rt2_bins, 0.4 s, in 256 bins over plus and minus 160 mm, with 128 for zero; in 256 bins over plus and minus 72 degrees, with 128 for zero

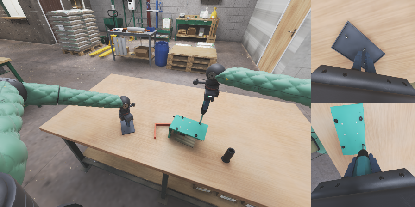R 791 -67 276, 0 0 -100, 100 -1 0, 34. L 702 432 35, 0 0 -100, -47 -88 0, 11. Base. Camera 147 30 765, 74 24 -63, 31 -95 0

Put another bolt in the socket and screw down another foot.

0 128 126 126 128 128 128 255 127 128 118 128 128 128 230 128 128 128
